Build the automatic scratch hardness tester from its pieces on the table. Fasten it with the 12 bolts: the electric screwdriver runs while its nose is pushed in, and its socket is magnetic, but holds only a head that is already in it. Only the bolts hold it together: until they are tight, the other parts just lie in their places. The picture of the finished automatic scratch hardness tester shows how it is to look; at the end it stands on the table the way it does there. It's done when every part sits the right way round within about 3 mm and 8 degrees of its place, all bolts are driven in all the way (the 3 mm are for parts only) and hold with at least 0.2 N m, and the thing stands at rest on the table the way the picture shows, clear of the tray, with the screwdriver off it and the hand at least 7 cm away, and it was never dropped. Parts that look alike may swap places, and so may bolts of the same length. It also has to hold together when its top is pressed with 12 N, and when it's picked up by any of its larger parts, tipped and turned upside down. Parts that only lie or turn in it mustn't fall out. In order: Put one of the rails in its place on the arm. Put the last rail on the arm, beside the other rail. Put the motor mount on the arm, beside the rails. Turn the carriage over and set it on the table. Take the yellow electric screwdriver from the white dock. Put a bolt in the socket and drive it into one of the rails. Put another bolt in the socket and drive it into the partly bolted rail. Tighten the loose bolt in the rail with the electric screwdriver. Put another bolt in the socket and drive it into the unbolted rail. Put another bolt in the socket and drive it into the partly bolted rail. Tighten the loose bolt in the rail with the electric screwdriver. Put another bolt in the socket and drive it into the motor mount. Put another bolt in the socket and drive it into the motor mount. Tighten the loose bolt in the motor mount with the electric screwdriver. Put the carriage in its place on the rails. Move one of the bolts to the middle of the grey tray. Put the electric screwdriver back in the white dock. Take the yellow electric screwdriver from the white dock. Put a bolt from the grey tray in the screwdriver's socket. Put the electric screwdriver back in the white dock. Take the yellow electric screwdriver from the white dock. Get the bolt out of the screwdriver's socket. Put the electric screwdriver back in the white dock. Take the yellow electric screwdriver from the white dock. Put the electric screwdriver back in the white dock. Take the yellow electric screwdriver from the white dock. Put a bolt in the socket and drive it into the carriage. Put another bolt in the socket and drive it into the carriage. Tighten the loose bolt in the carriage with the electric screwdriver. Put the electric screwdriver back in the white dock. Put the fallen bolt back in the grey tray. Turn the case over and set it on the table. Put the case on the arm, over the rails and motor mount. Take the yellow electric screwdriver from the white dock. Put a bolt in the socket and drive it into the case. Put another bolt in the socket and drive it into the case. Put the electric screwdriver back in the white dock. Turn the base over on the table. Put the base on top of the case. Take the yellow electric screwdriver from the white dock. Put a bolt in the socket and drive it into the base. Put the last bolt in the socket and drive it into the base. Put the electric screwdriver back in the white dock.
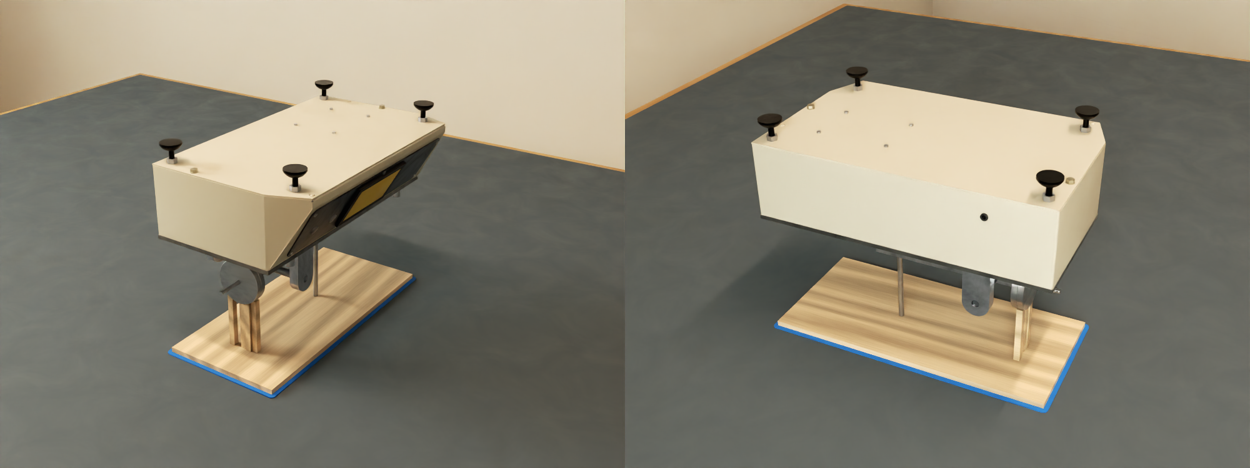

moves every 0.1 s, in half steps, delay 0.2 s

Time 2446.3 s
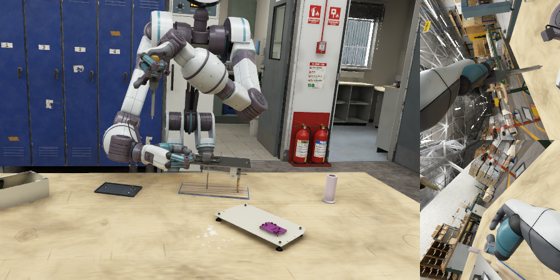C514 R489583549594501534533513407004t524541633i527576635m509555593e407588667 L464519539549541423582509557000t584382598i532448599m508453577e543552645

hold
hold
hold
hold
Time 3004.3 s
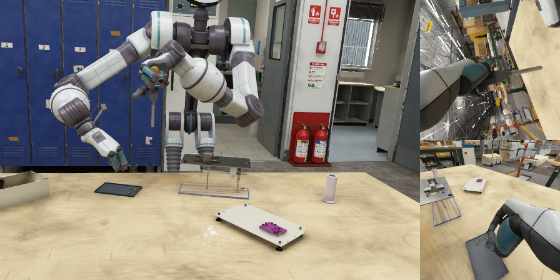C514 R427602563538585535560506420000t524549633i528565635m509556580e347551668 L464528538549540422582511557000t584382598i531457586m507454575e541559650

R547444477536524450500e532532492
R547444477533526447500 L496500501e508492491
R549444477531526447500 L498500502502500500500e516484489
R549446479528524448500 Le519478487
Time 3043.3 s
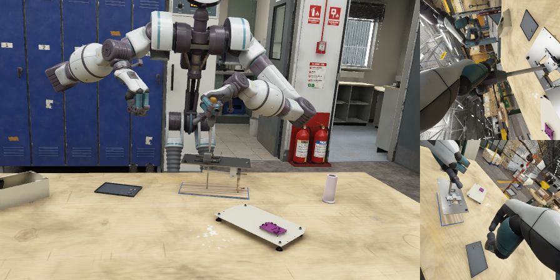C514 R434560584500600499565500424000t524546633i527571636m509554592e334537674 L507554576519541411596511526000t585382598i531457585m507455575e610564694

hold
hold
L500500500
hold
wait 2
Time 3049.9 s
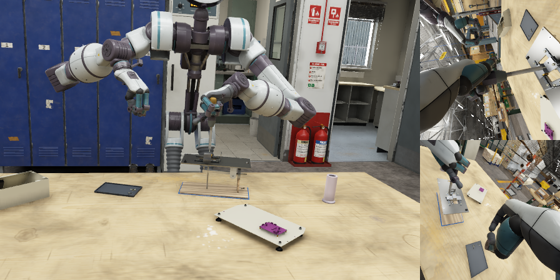C514 R434559583500600500565500424000t524546633i527571636m509554592e334537674 L507554576519541411596511526000t585382598i531457585m507455575e610564694

L502512502500502500500
L502510500
L502508500
hold
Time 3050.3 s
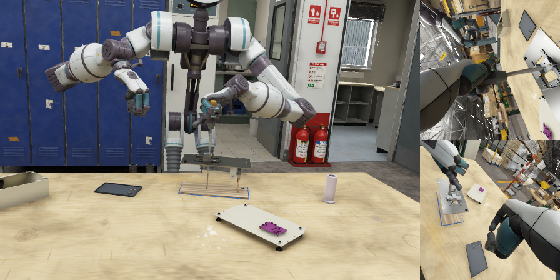C514 R434559583500600500565500424000t524546633i527571636m509554592e334537674 L507557576519540410596511525000t585382598i531457585m507455575e610565696

L500504502
hold
Lm500497495
hold
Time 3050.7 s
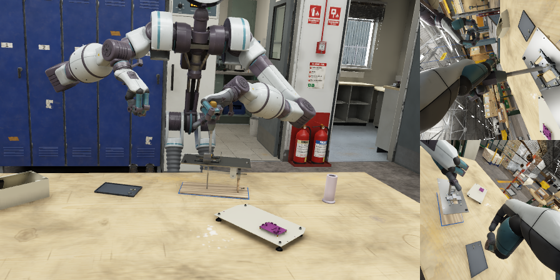C514 R434559584500600500565500424000t524546633i527571636m509554592e334537674 L507558576518540410596511525000t585382598i531457585m507455575e610565696

hold
hold
hold
hold
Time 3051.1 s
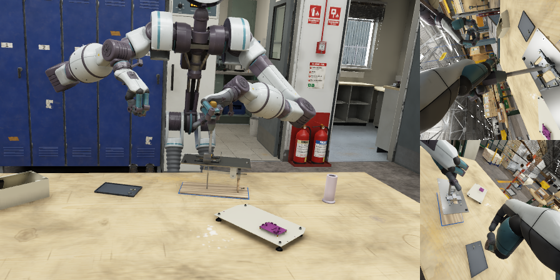C514 R434560584500600500565500424000t524546633i527571636m509554592e334537674 L507558576518541411596511525000t585382598i531457585m507455574e610565696

hold
hold
hold
hold
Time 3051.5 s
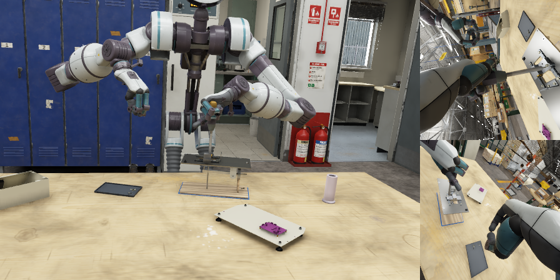C514 R434559584500600500565500424000t524546633i527571636m509554592e334537674 L507558576518541411596511525000t585382598i531457585m507455574e610565696

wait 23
L500498500
hold
L496494499500500502500
L492492498
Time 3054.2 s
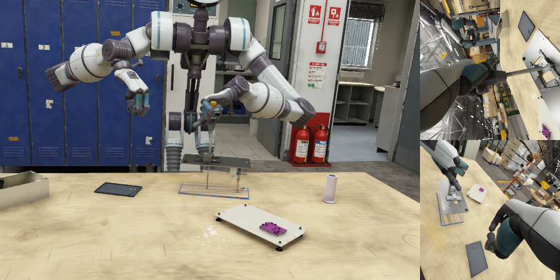C514 R434559584500600500565500424000t524546633i527571636m509554592e334537674 L507558576518541411596511525000t585382598i531457585m507455574e610565696

L490494498i501499495
L488498498
L490502498
L494502501
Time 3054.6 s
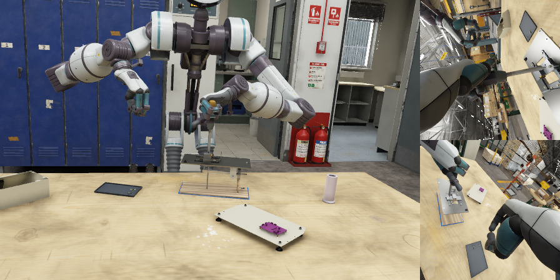C514 R434559583500600500565500424000t524546633i527571636m509554592e334537674 L506557576518541411596512525000t585382598i531457585m507455574e609565695

hold
hold
L500500500
hold
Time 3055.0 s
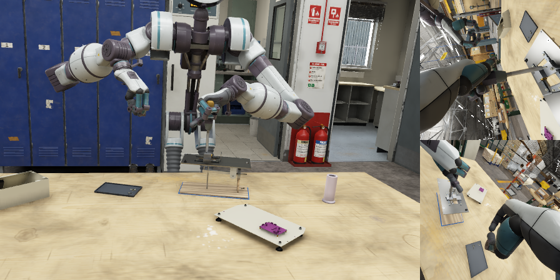C514 R434559583500600500565500424000t524546633i527571636m509554592e334537674 L505557576518541410596512525000t585382598i531457585m507455574e608566695

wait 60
L498498500
hold
hold
L500498502
hold
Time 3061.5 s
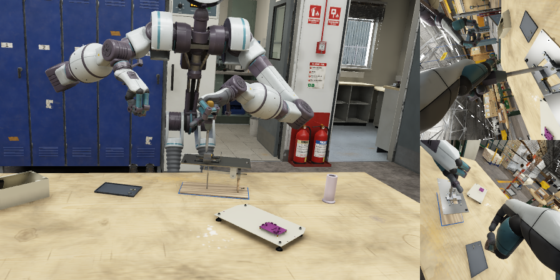C514 R434559583500600500565500424000t524546633i527571636m509554592e334537674 L504557576518541410596512525000t585382598i531457585m507455574e607566695

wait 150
L500500500500498498500
hold
L500502500500500500500
hold
hold
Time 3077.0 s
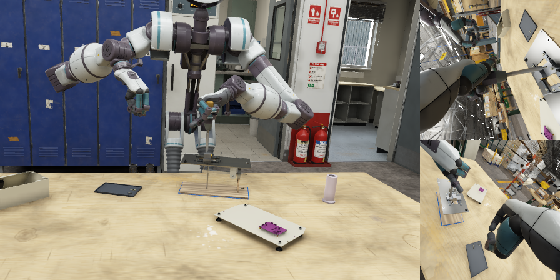C514 R434559584500600500565500424000t524546633i527571636m509554592e334537674 L505558576519540410596511526000t585382598i531457585m507455574e607567695

hold
L500500502
L502500502
L500500502
hold
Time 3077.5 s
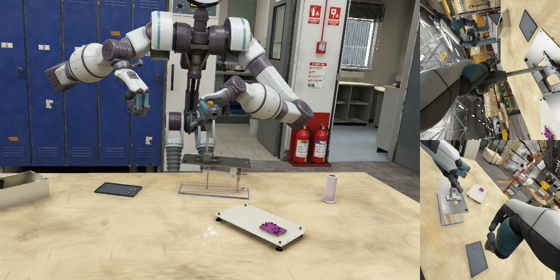C514 R434559583500600500565500424000t524546633i527571636m509554592e334537674 L505558576519540410596511525000t585382598i531457585m507455574e607567695

hold
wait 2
L502498498
L502500500
hold
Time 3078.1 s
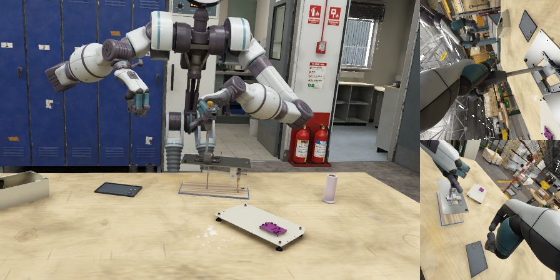C514 R434559584500600500565500424000t524546633i527571636m509554592e334537674 L505558576519540410596511525000t585382598i531457585m507455574e607567695

L498500502
hold
L498500500
hold
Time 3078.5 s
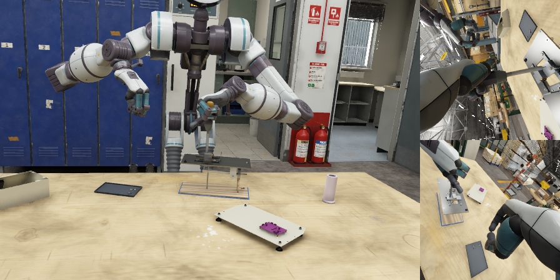C514 R434559584500600500565500424000t524546633i527571636m509554592e334537674 L505558576519540410596511525000t585382598i531457585m507455574e607567695

L500500500
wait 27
L500502500
L500504500
L498504500
L498502500
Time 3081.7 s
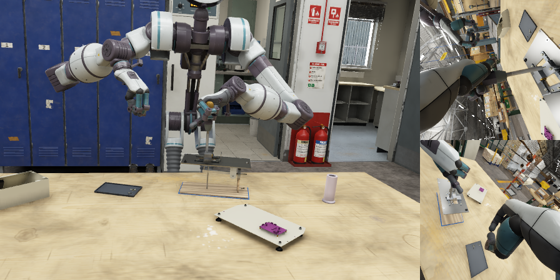C514 R434559584500600500565500424000t524546633i527571636m509554592e334537674 L505558576519540410596511525000t585382598i531457585m507455574e607567695

L500502502
hold
hold
L500500500
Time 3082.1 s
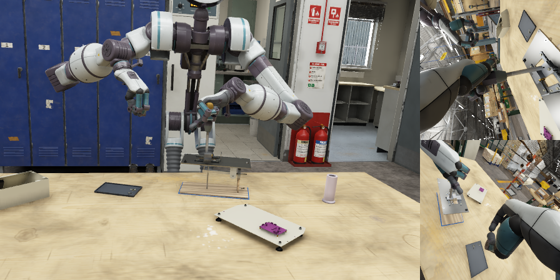C514 R434559583500600500565500424000t524546633i527571636m509554592e334537674 L504559576519540410596511525000t585382598i531457585m507455574e607567695

hold
hold
hold
hold
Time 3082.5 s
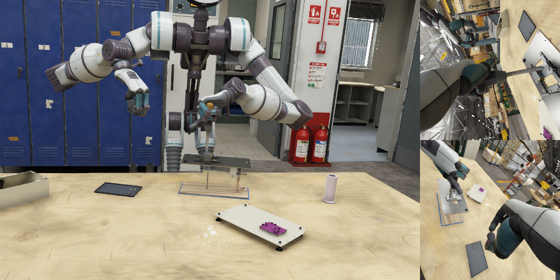C514 R434559584500600500565500424000t524546633i527571636m509554592e334537674 L504559576519540410596511525000t585382598i531457585m507455574e607567696

hold
hold
hold
hold
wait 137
